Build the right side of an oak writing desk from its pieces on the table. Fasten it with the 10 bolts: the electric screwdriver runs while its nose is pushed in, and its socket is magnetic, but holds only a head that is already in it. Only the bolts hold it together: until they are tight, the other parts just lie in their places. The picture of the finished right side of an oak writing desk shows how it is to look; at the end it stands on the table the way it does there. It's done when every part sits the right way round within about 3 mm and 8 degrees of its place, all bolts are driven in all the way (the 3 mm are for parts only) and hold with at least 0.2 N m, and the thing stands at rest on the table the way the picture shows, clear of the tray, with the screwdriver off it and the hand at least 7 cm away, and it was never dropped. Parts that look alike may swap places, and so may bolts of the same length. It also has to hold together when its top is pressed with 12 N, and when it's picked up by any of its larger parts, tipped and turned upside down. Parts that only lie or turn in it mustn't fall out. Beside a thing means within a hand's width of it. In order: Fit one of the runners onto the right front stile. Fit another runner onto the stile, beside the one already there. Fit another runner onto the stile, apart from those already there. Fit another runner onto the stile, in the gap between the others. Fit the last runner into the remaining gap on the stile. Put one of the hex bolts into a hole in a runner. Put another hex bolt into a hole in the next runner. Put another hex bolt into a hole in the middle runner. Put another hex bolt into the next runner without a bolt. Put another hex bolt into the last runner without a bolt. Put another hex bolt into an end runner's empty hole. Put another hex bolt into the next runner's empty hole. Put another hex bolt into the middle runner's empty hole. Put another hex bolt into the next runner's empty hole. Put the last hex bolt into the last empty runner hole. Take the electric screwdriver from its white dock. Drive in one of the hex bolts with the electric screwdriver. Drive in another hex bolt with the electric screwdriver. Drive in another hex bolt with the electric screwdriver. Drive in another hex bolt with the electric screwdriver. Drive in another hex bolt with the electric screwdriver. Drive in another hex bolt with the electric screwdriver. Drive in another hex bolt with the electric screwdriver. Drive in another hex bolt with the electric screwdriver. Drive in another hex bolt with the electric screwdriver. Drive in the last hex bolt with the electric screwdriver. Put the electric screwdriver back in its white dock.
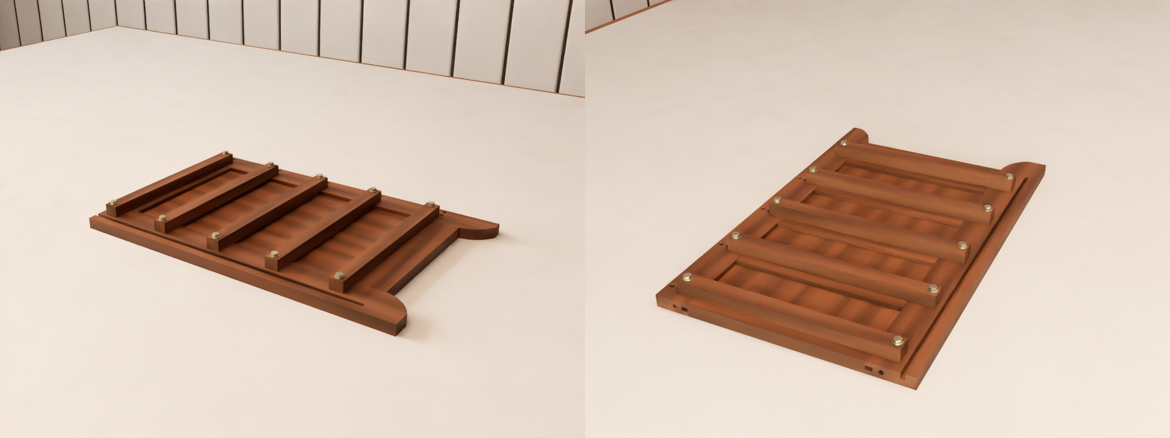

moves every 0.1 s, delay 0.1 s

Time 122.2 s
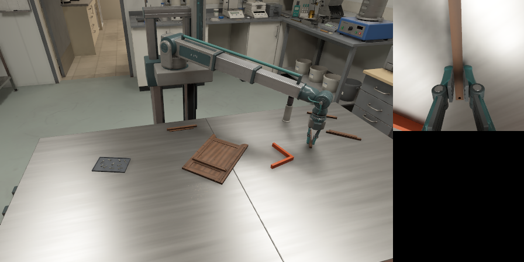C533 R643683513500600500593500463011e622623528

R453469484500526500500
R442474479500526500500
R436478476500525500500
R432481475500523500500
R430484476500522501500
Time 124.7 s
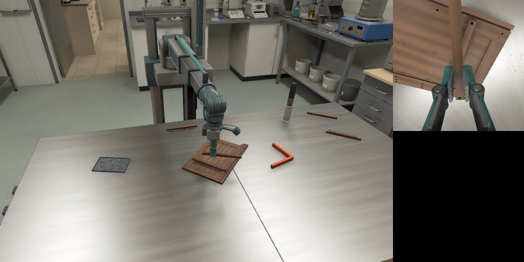C533 R513670467500600501477501403011e506612491

R451522483500526501500
R467522489500522500500
R482519494499515500500
R491516497
R497511499
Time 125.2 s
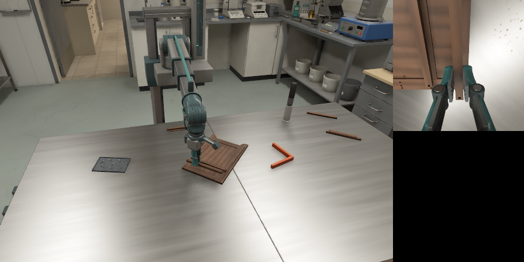C533 R499679462500600500451500413011e494619487

hold
hold
hold
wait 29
R500502499
R500505499
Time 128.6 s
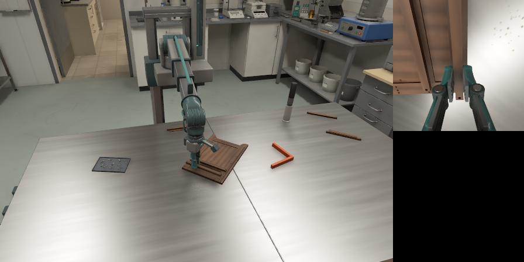C533 R499680462500600500451500413011e494620487

R500508499
R500511500
R500511500
R499509500
R499507500
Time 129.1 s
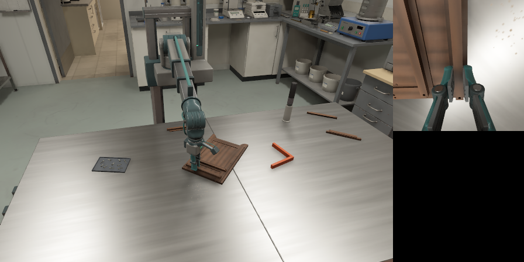C533 R499684462500600500451500413011e494623487

R499505500
hold
R500503500
hold
R500502501
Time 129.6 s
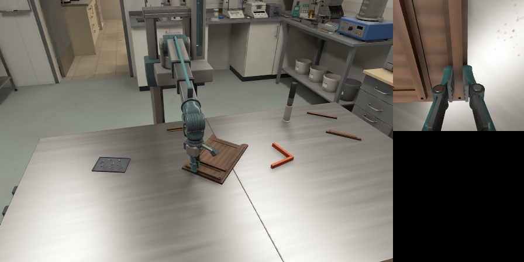C533 R499685462500600500451500413011e494625487

hold
hold
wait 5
R500501500500500500515
R500500500500500500512
hold
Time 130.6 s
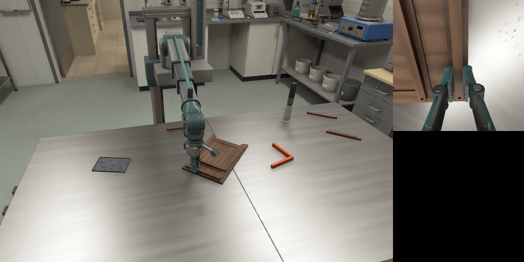C533 R499686462500600500451500413015e494625487

hold
hold
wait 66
R499499500
R499494500
R500486500
